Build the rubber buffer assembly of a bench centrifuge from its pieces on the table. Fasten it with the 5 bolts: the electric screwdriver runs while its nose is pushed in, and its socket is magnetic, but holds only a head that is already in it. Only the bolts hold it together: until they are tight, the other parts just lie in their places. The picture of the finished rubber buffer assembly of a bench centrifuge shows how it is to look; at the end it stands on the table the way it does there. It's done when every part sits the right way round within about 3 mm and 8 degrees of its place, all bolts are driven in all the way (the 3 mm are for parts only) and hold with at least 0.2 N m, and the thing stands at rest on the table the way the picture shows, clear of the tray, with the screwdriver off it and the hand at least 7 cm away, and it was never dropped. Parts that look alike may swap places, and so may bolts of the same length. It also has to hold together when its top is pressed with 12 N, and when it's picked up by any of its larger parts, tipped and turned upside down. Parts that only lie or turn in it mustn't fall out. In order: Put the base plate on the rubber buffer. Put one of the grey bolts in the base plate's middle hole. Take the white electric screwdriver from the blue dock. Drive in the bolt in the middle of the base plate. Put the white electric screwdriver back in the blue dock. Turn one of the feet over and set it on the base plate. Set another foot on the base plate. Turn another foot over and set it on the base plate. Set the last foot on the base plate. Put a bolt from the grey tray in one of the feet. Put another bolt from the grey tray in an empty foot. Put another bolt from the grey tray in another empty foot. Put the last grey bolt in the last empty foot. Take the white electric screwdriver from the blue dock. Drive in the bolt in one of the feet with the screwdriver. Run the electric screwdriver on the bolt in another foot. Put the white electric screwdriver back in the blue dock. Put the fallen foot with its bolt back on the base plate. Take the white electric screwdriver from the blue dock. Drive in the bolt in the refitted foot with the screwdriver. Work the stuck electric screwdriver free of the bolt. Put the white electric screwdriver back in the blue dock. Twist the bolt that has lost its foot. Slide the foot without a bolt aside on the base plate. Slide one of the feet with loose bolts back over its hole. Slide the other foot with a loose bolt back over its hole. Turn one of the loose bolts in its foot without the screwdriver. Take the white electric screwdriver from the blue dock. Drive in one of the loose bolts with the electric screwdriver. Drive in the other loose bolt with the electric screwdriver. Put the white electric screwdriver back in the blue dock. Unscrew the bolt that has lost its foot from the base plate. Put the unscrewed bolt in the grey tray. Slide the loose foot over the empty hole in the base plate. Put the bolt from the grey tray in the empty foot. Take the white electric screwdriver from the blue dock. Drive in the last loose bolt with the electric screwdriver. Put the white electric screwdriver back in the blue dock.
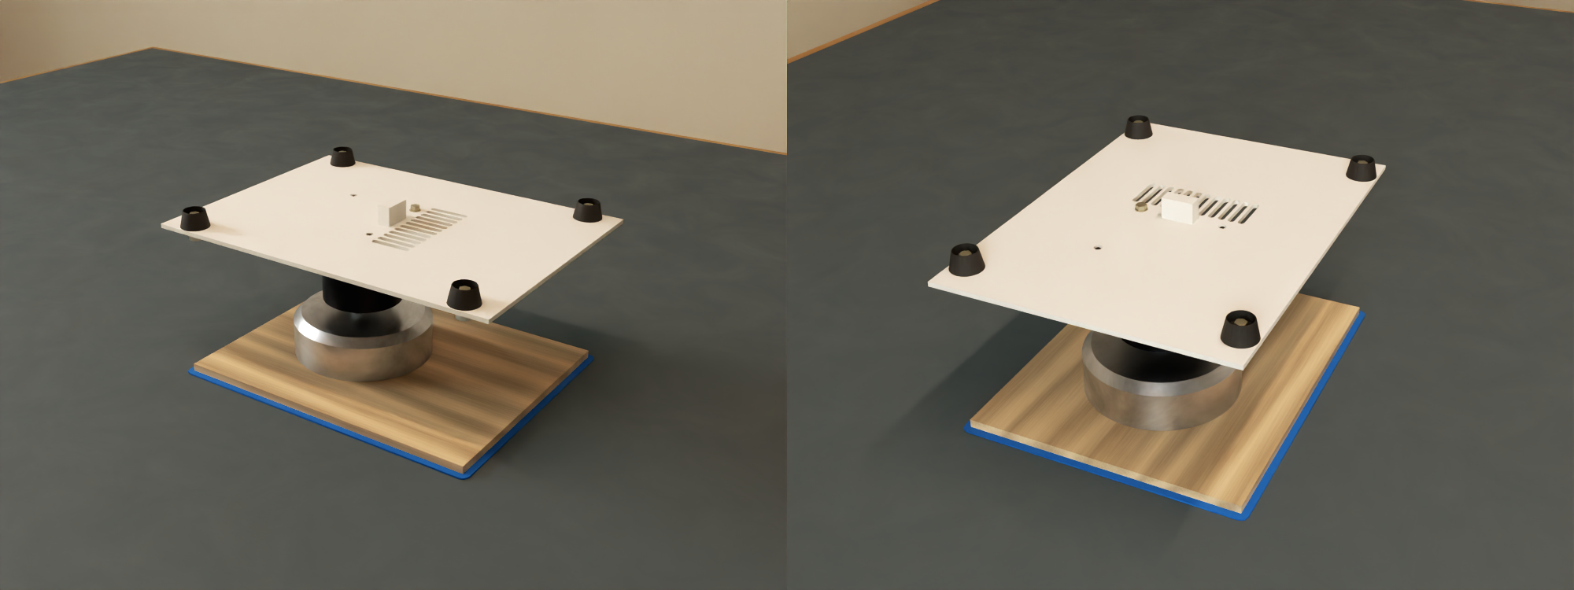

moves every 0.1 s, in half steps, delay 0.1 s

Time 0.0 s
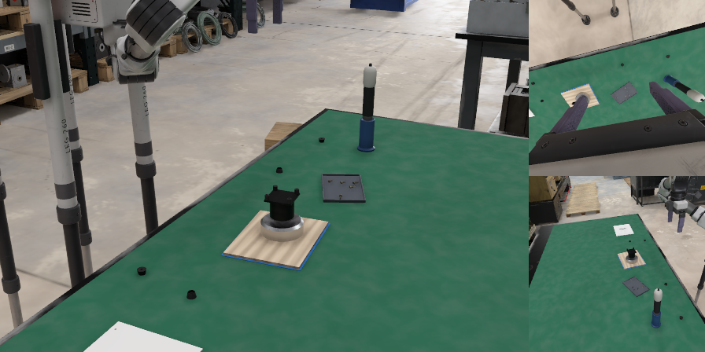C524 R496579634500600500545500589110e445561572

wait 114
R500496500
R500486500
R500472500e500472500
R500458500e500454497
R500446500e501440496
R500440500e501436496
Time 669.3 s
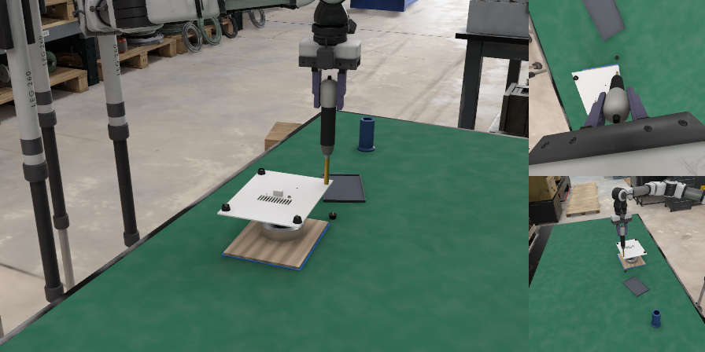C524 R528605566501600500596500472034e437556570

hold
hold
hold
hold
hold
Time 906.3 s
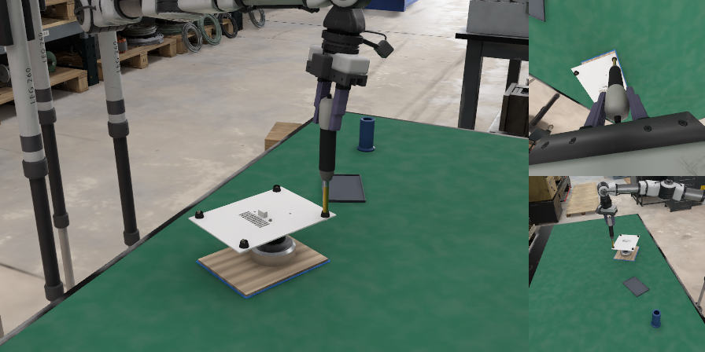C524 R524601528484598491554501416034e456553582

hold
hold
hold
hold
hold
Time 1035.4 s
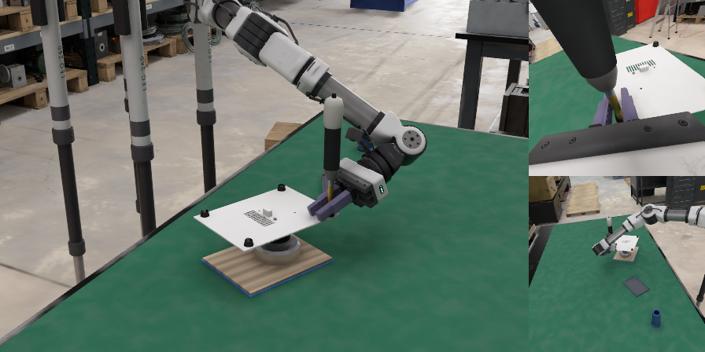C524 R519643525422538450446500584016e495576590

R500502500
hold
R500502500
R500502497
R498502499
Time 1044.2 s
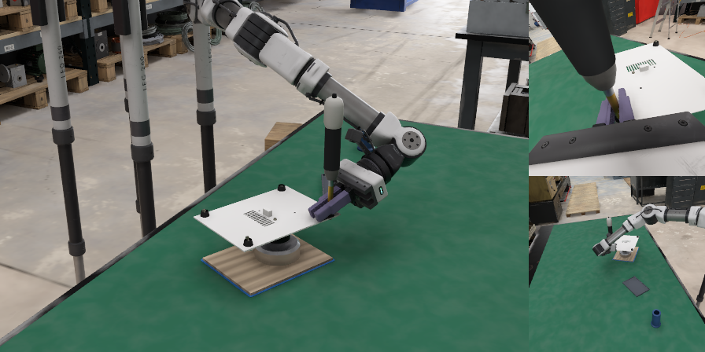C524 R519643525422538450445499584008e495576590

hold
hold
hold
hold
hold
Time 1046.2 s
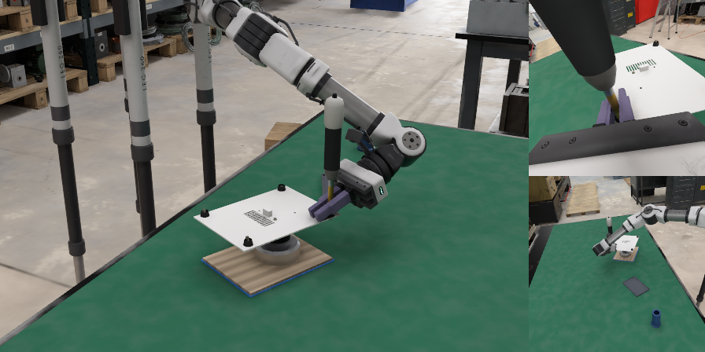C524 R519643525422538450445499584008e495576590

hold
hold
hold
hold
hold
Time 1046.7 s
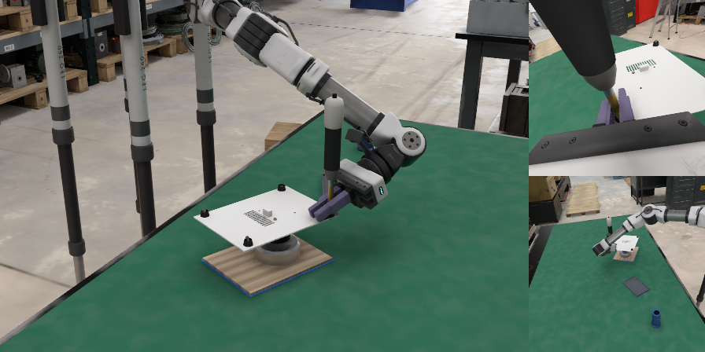C524 R519643525422538450445499584008e495576590

hold
hold
R500500500
hold
R497498500
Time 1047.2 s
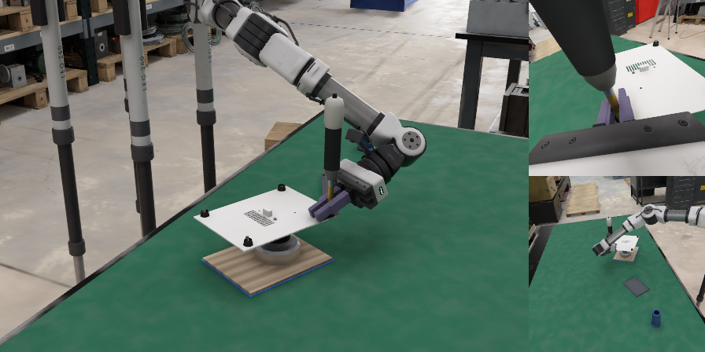C524 R519643525422538450445499584008e495576590

hold
hold
R500496500
hold
hold
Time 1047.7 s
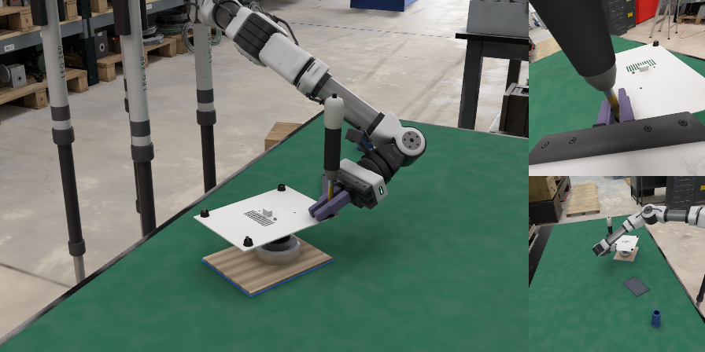C524 R519643525422538450445499584008e494576590

hold
hold
hold
hold
hold
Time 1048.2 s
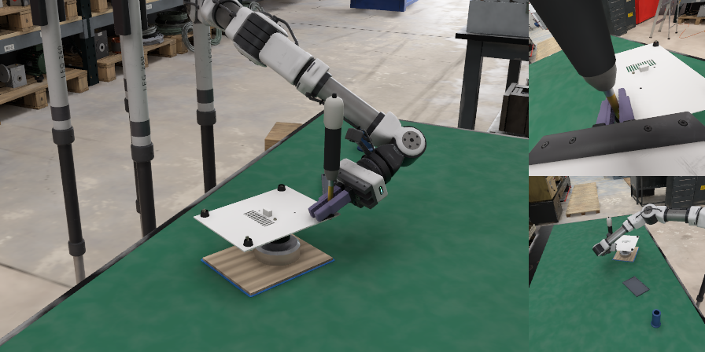C524 R519643525422537450445500584008e494576590

hold
hold
hold
hold
hold
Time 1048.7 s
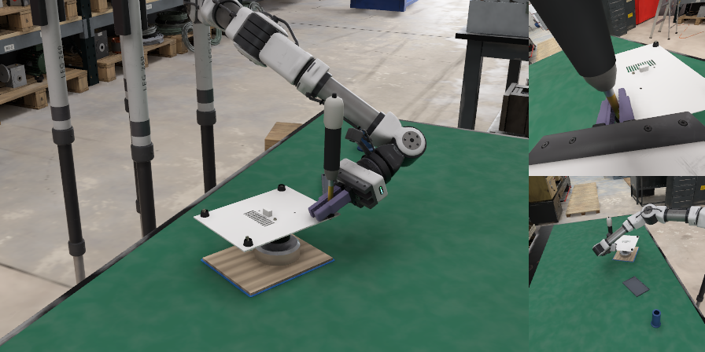C524 R519643525422537450445499584008e494576590

hold
hold
hold
hold
hold
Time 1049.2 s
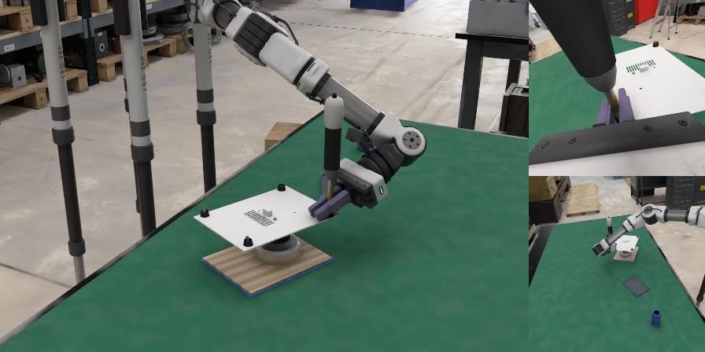C524 R519643525422538449445500584008e494576590

hold
hold
hold
hold
hold
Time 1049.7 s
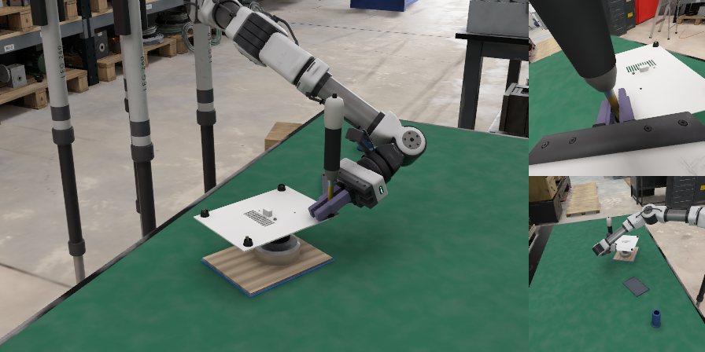C524 R519643525422538450445499584008e494576590

hold
hold
hold
hold
hold
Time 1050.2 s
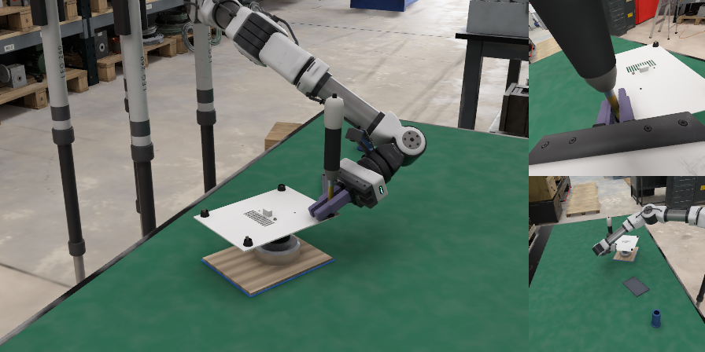C524 R519643525422538450445499584008e494576590

hold
hold
hold
hold
hold
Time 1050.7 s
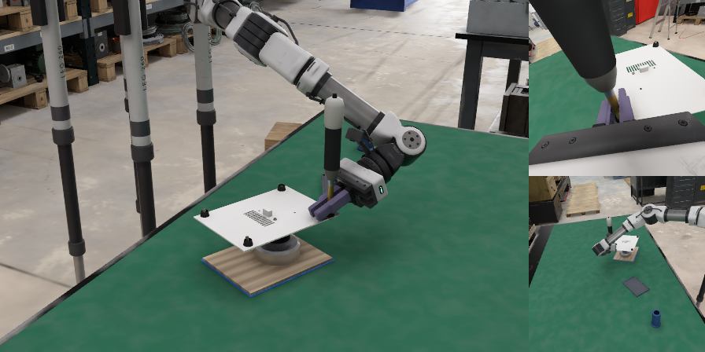C524 R519643525422538450445500584008e494576590

hold
hold
hold
hold
hold
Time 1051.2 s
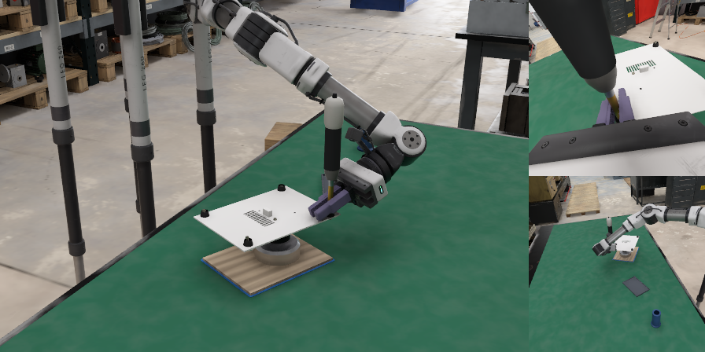C524 R519642525422538450445499584008e494576590

hold
hold
hold
hold
hold
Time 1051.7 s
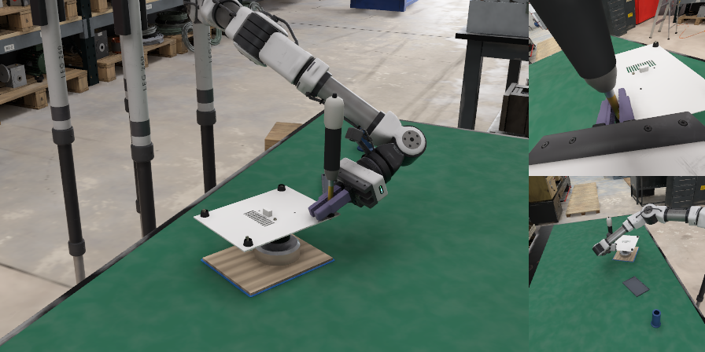C524 R519642525422538450445500584008e494576590

hold
hold
hold
hold
hold
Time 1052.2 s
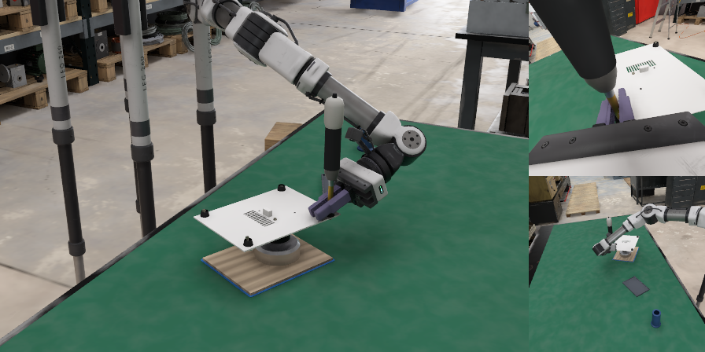C524 R519642525422538450445500584008e494576590

hold
hold
hold
hold
hold
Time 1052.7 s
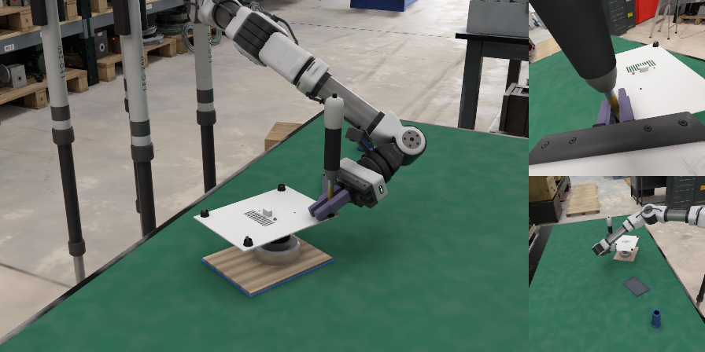C524 R519642525422538450445500584008e494576590

hold
hold
hold
hold
hold
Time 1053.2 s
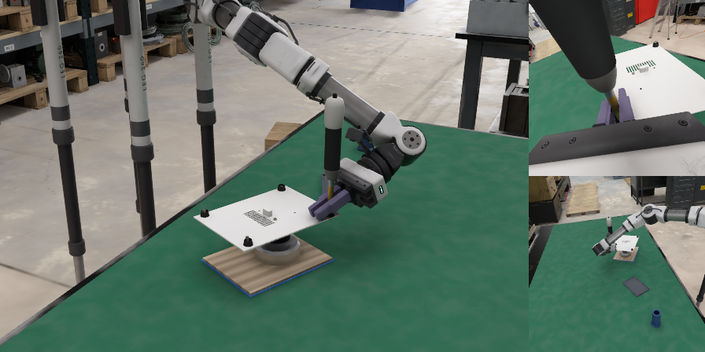C524 R519642525422538450445500584008e494576590

hold
R499498502
R499496502
hold
R500494500
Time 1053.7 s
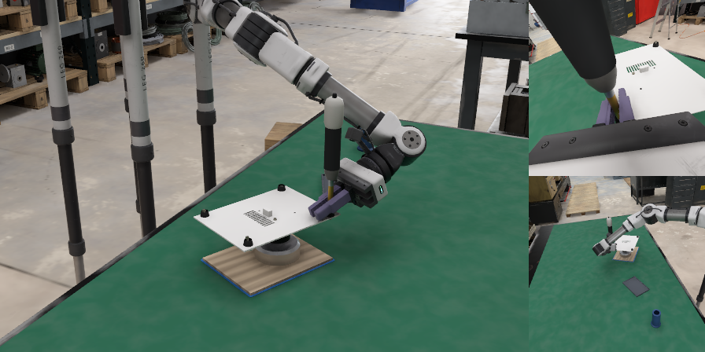C524 R519642525422538450445499584008e494576590

hold
hold
R500494500
hold
hold
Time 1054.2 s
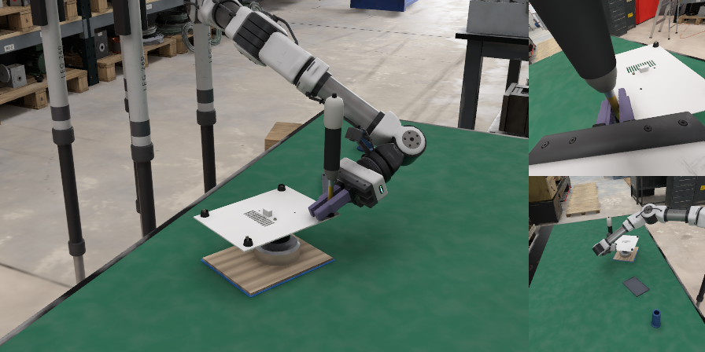C524 R519642525422538450445499584008e494576590

hold
hold
hold
hold
hold
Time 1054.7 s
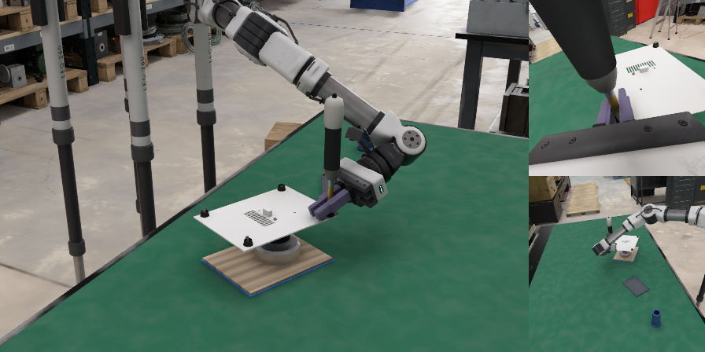C524 R519642525422537450445499584008e494576590

hold
hold
hold
hold
hold
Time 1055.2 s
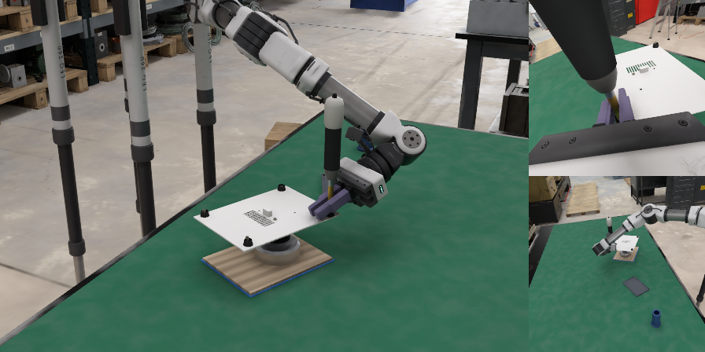C524 R519642525422537449445500584008e494576590

hold
hold
hold
hold
hold
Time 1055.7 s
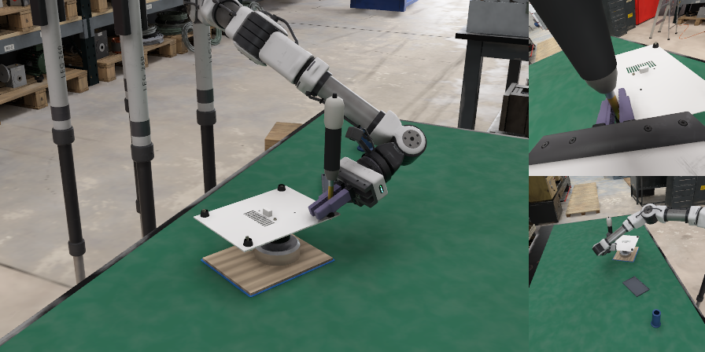C524 R519642525422537449445500584008e494576590

hold
hold
hold
hold
hold
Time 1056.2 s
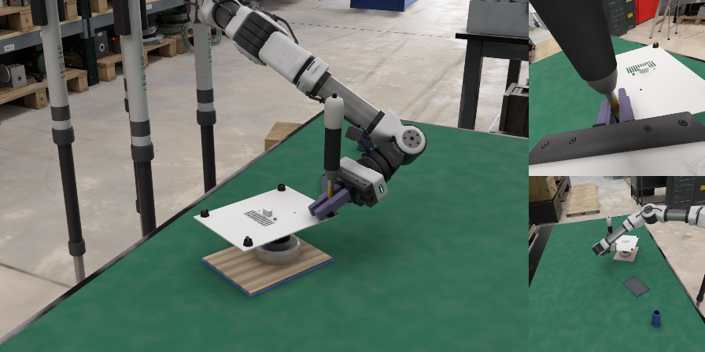C524 R519642525422537449445500584008e494576590

hold
hold
hold
hold
hold
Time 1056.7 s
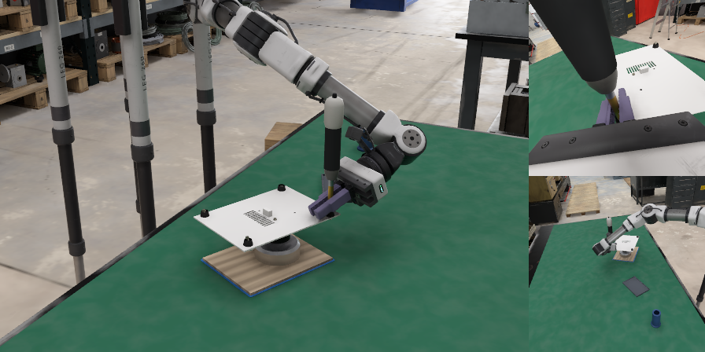C524 R519642525422537450445500584008e494576590

hold
hold
hold
hold
hold
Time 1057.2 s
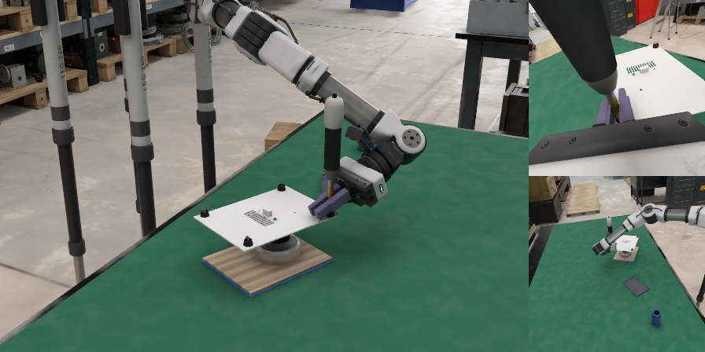C524 R519642525422538450445499584008e494576590

hold
hold
hold
hold
hold
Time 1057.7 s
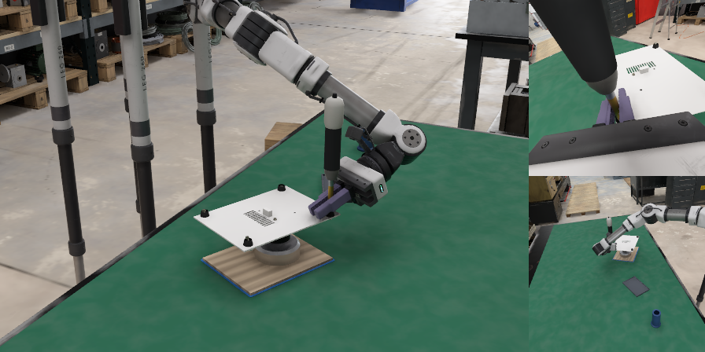C524 R519642525422538450445499584008e494575590

hold
hold
hold
hold
hold
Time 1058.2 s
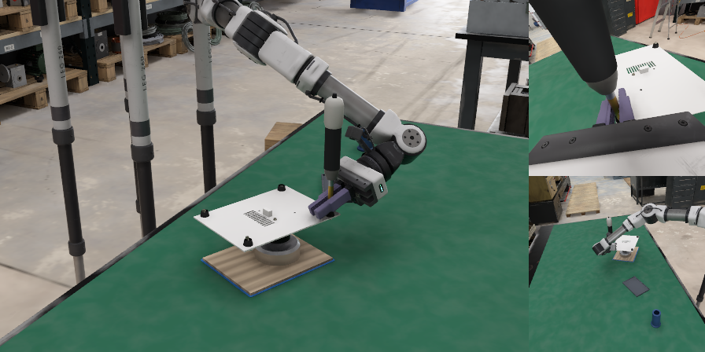C524 R519642525422538450445500584008e494575590

hold
hold
hold
hold
hold
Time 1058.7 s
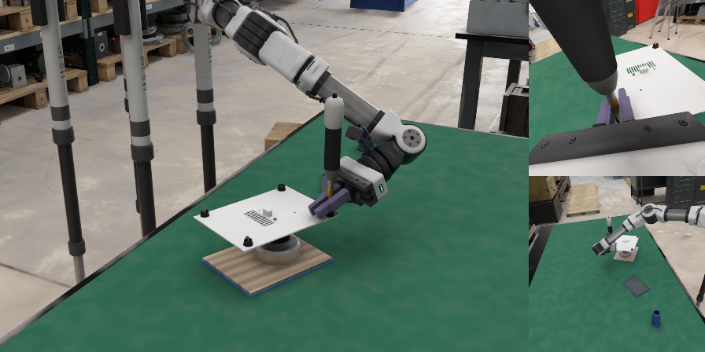C524 R519642525422538450446500584008e494575590

hold
hold
hold
hold
hold
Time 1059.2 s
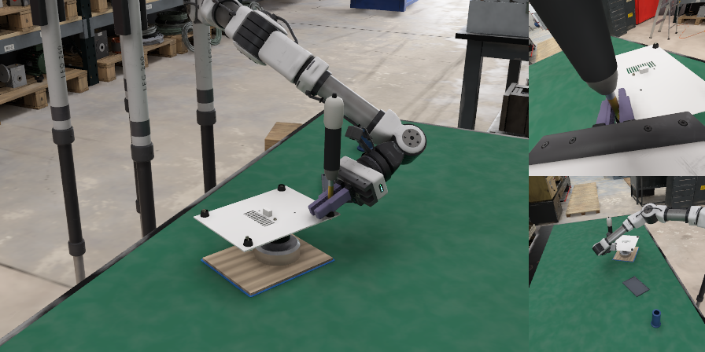C524 R519642525422538450445499584008e494575590

hold
hold
hold
hold
hold
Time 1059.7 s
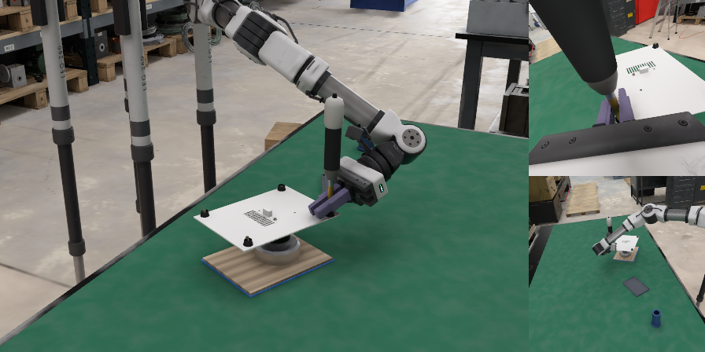C524 R519642525422538450445500584008e494575590

hold
hold
hold
hold
hold
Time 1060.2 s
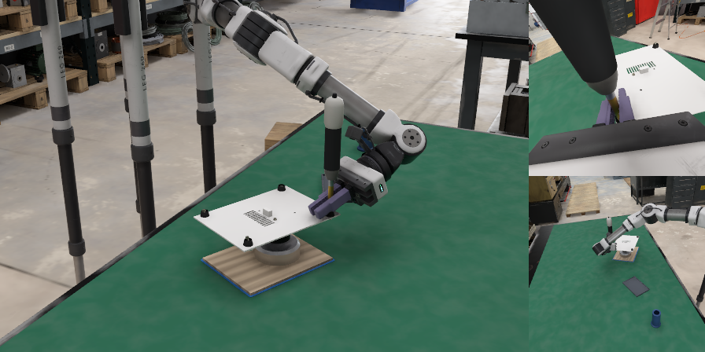C524 R519642525422538450445499584008e494575590

hold
hold
hold
hold
hold
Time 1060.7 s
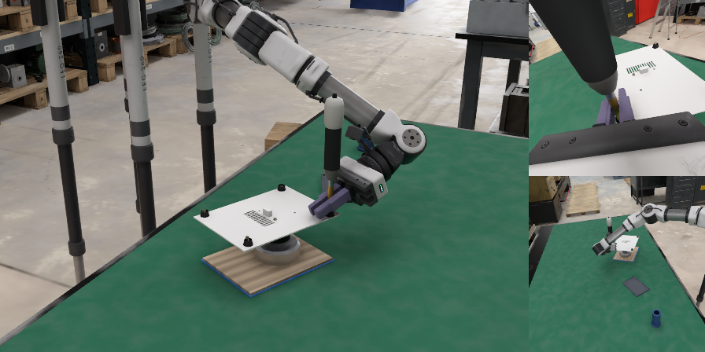C524 R519642525422538450445499584008e494575590

hold
hold
R497500500
hold
R496500499
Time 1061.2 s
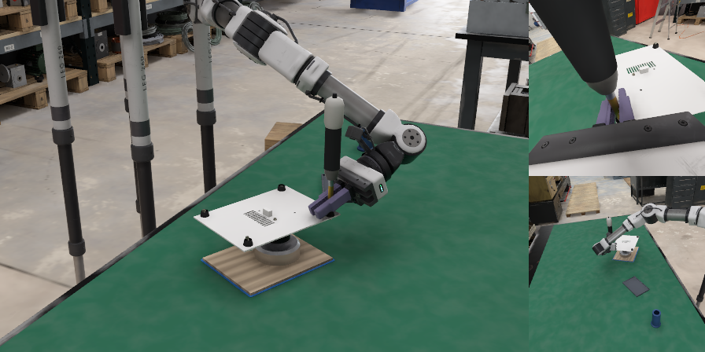C524 R519642525422538450445499584008e494575590

hold
hold
R496502499
hold
hold
